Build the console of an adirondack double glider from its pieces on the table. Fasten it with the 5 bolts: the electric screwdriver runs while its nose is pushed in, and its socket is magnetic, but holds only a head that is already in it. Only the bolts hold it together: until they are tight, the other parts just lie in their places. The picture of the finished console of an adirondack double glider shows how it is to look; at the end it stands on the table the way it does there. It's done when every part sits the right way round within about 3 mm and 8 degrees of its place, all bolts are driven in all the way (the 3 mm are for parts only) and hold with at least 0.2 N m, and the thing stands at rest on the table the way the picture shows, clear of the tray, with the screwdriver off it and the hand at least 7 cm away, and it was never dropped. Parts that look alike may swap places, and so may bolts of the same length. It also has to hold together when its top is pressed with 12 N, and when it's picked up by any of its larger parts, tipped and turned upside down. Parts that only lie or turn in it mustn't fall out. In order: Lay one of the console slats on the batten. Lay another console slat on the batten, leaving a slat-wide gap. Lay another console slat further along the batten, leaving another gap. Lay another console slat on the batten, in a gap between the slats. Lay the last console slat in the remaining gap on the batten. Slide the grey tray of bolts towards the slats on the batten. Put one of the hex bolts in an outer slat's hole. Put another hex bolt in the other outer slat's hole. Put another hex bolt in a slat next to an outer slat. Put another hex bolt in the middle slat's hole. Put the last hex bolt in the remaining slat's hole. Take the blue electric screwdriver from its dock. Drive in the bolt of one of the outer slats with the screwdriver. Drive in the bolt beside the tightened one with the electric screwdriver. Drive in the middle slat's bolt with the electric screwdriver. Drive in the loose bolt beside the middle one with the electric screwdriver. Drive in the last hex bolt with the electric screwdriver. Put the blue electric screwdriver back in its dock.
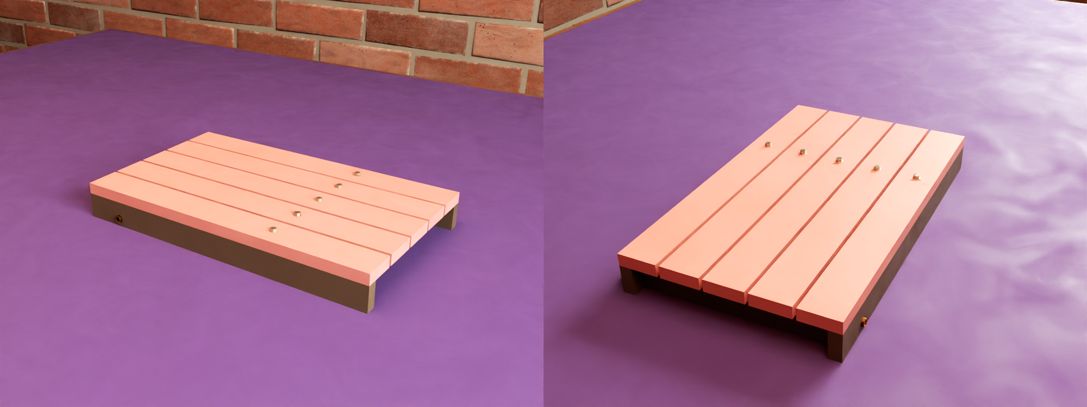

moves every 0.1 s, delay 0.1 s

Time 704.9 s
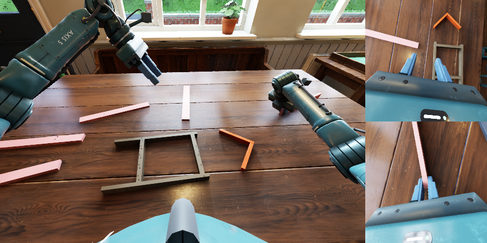C542 R618605382550583526545500411010e596569293 L481555363557582499498500400048e411542307 E500542

R499473499500499499500
R497463499500496499500
R490464498498489498500
R483472497497483497500e512492495
R479480496496479496500
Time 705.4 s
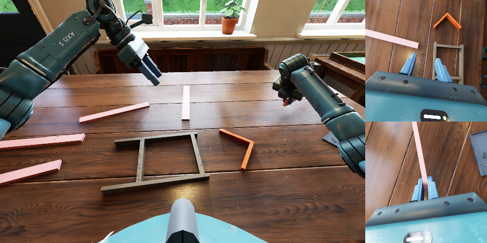C542 R614589381547582531559497419010e600564293 L481556363557582499498500400048e410542307 E500542

R478484495496478496500
R477487495496477496500
R478488496497478496500
R477488496497478495500
R476487496498478495500
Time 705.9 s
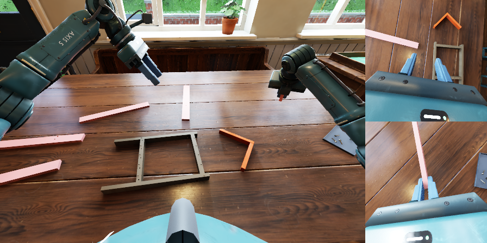C542 R601581379537582544587486452010e605563289 L481555363557582499498500400048e410542307 E500542

R476487496499478495500
R477488496499478494500
R476488496499478493500
R476487496500479493500
R476487495501479493500
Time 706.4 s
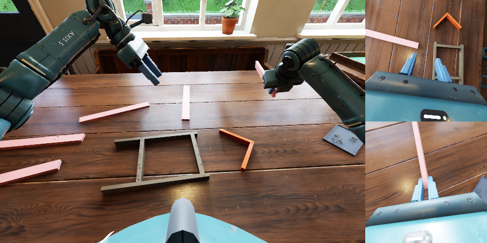C542 R588574376525580555596475492010e608562287 L481555363557582499498500400048e410542307 E500542

R476488495501478492500
R475488497502478492500e504493498
R475487497502479492500
R477486496503480491500
R479488496504480491500
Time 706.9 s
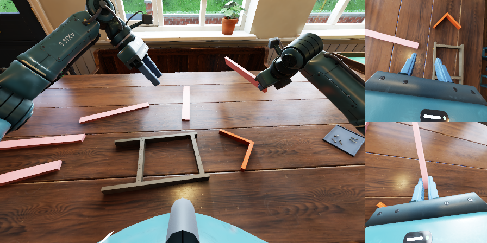C542 R577567374512575565586460531010e613558286 L483555361557582500500500400048e414541304 E500542

R478488497504479491500
R476487496504480491500
R475486495506480490500
R475486494507480490500
R477487495506481490500
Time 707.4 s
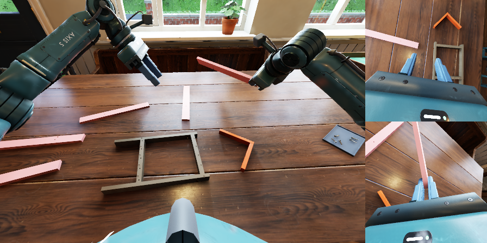C542 R564560372498568573559442556010e614557286 L483555361557582500500500400048e414541304 E500542

R477487495507481489500
R476486495508481489500
R476486495508482489500
R476486495508483489500
R476486494509483489500
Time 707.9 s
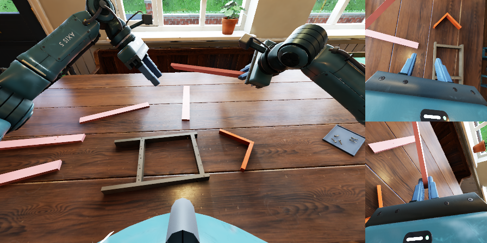C542 R551553369485560579523424561010e614554287 L483555361557582500500500400048e414541304 E500542

R476486494510483489500
R476487495511483489500
R476487495511484488500
R476486494511484488500
R477486493512485488500
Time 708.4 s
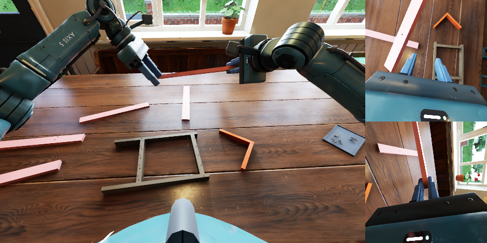C542 R538545366472549583485413547010e612552289 L483555361557582500500500400048e414541304 E500542

R477487493512485488500
R476486495513485488500
R476487496513486488500
R476487495514486488500
R477486495513486488500
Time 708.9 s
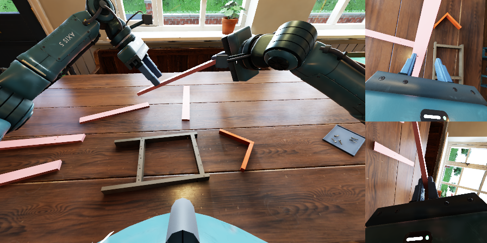C542 R525538363460537584454413517010e610549291 L483555361557582500500500400048e414541304 E500542

R481489495511489490500
R487493496508492494500
R493497497504496497500
R498499499501499500500
hold
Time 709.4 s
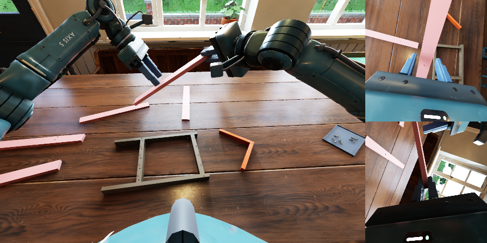C542 R519535361453532582443418500010e609548293 L483555361557582500500500400048e414541304 E500542

hold
R501499500
R501499500500500500500
hold
hold
R500500500
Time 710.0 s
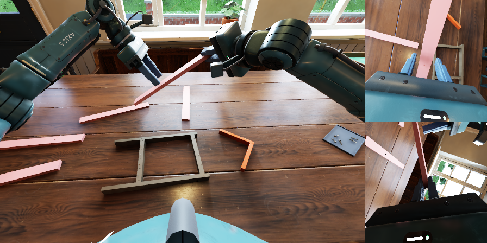C542 R519535361453532582443418500010e609548292 L483555361557582500500500400048e414541304 E500542

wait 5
L502501500
L505503499500499500500
L506506498
L506507499
L505507500
